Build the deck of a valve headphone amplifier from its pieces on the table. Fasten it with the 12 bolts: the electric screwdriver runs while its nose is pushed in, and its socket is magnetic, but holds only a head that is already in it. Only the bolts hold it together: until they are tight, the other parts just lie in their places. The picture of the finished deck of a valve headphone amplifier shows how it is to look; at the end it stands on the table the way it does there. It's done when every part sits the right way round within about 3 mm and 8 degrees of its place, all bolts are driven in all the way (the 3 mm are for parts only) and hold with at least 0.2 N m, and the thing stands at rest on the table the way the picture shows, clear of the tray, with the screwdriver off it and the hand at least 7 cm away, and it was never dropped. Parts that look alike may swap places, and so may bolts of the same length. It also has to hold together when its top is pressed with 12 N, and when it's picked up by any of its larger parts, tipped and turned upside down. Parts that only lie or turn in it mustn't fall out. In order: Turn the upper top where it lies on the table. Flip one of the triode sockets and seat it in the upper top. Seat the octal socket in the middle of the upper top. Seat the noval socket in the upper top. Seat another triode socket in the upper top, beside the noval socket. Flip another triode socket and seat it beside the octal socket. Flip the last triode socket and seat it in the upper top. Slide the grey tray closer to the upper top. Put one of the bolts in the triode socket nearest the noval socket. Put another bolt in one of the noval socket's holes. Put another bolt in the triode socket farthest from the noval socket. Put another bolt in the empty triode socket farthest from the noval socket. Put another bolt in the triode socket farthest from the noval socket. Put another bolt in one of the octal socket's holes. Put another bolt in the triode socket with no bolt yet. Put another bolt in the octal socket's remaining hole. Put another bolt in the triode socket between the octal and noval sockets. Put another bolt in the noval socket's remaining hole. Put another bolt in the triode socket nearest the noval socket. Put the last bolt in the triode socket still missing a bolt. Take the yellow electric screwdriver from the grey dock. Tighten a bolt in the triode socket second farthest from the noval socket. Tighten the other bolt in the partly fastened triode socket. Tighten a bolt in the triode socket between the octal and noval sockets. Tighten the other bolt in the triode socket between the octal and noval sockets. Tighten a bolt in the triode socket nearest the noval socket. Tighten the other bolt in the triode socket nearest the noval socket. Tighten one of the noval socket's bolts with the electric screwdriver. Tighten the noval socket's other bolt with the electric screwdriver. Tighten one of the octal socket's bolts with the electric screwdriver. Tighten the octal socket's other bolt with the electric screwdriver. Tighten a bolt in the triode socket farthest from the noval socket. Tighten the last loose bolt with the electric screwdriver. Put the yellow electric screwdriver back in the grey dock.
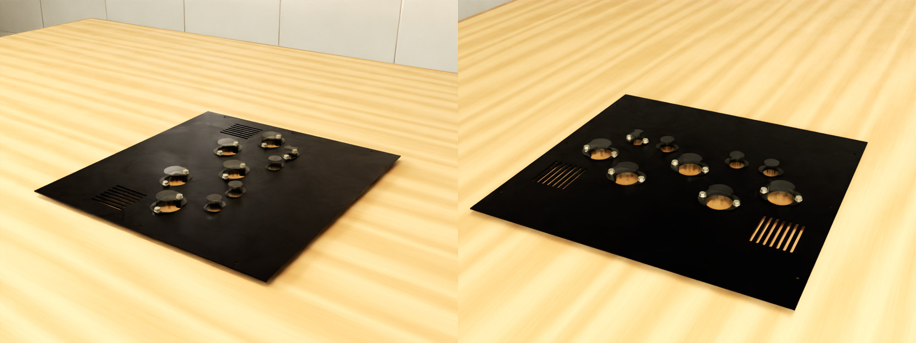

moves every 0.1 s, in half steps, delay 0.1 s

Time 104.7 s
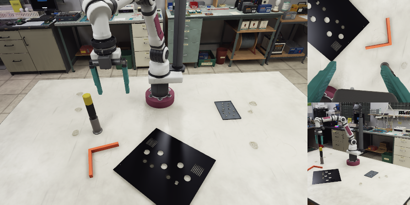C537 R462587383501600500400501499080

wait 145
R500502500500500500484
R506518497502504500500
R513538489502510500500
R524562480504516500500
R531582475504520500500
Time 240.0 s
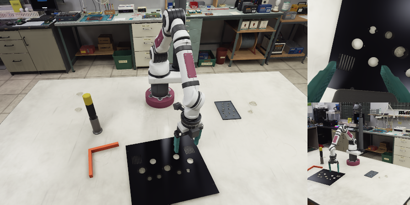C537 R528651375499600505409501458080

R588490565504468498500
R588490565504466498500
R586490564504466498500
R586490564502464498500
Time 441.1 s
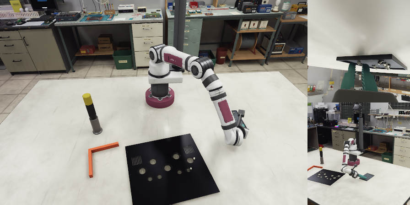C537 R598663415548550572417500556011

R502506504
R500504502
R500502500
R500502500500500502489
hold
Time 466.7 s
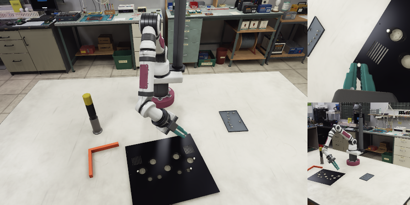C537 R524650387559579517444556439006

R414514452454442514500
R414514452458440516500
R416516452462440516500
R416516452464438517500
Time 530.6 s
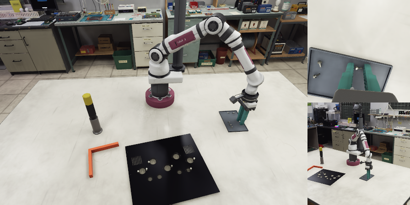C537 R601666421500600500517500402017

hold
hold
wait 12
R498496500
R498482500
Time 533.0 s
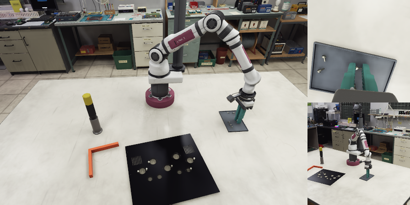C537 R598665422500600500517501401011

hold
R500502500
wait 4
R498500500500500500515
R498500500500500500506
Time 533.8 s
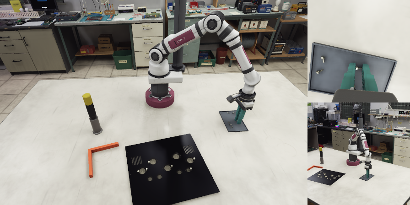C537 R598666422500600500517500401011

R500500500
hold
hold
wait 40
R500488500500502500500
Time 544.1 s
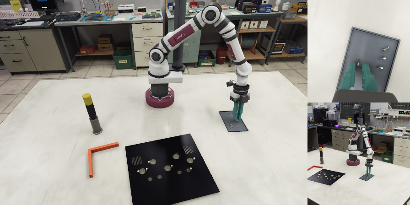C537 R597663424505598478402501480011

R500514498
hold
hold
R500504498498500500488
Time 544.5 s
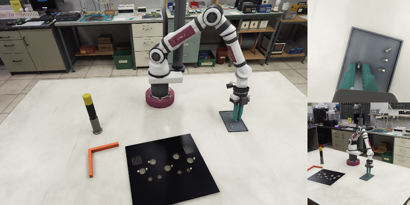C537 R597665424505598479402500480011

hold
R500504500500500500500
hold
R500504500
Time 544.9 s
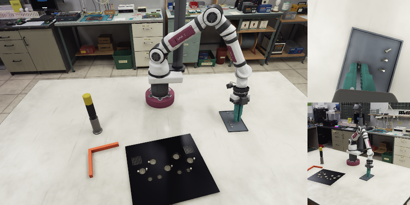C537 R598665424505597478402500480006

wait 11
R500502500
R500486500
R494466497500496502500
R471456483495480514500
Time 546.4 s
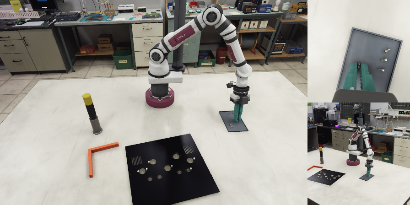C537 R598663424505597478402500480006

R443460464491462527500
R424468451488450539500
R419476446490446545500
R419480446491446547500
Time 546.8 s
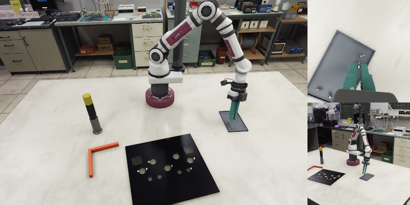C537 R586656417494596473413481454006

R417482448493446550500
R417484446495446552500
R419484444499448554500
R419490444503452557500
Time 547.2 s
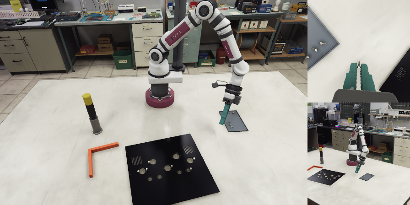C537 R569652406475590464447456428006

R417494444505454557500
R417498444509456557500
R419500446510458559500
R419502446514460560500
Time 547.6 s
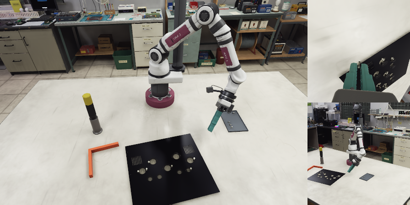C537 R552651394455578458492449414006

R417504446518462560500
R415506446522464562500
R413508443522468562500
R415512444524470561500
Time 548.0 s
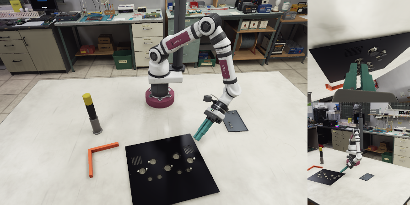C537 R536652383437562454533467411006

R421518446527474557500
R442526460520482542500
R466532477512490525500
R485524491505494511500
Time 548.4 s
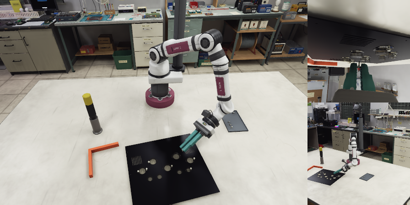C537 R522657374425546452552496415006

hold
hold
hold
R500502500
hold
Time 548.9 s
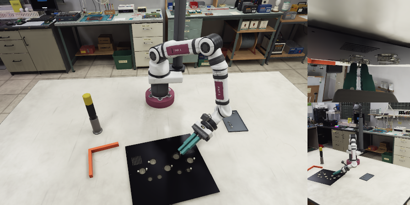C537 R521659373425545452554499416006

hold
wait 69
R500502500500500502500
R500508500
R500512498
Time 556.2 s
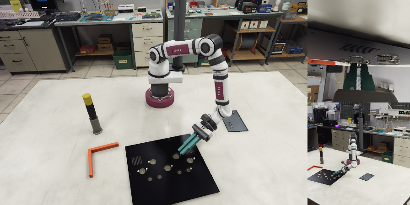C537 R521659373425545452554499416006

R500510498
R500506498
hold
R500502500
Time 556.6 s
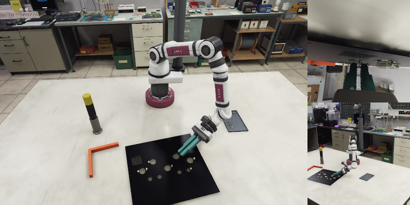C537 R521661373425544452554499416006

R498502500
hold
R498500502
R500500502
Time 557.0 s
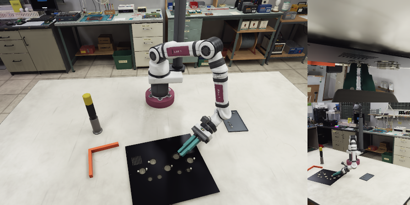C537 R520661373425544452554499416006

hold
hold
R500502500
hold
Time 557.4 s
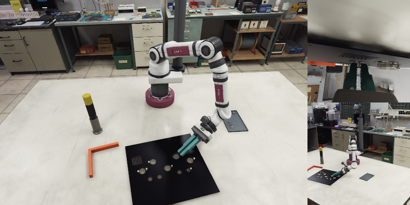C537 R520661373425544452554499416006

R500502498
hold
hold
hold
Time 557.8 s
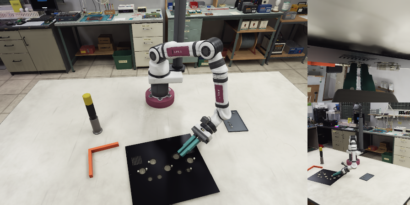C537 R520662373425544452554499416006

R500500500500500500514
R500500500500500500505
hold
hold
hold
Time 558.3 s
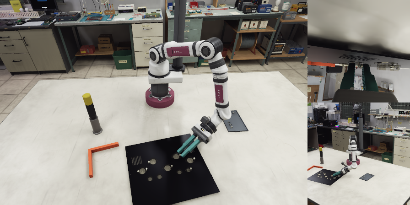C537 R520662373425544452554499416011

hold
hold
hold
hold
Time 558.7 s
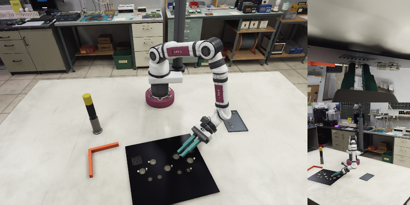C537 R520662373425544452554499416011

hold
hold
hold
hold
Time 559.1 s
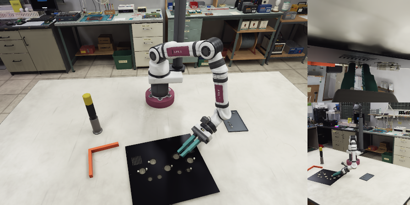C537 R520662373425544452554499416011

hold
hold
hold
hold
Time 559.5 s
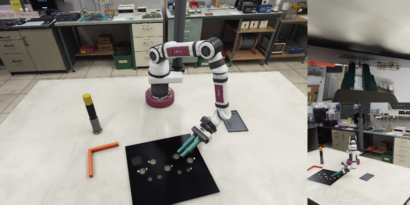C537 R520662373425544452554499416011

hold
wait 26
R500498500
R500484500
R504466502500500498506
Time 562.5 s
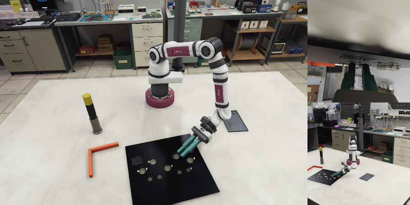C537 R520662373425544452554499416011

R526458523503502492500
R552462547508502483500
R572472563510504475500
R582480568511506471500
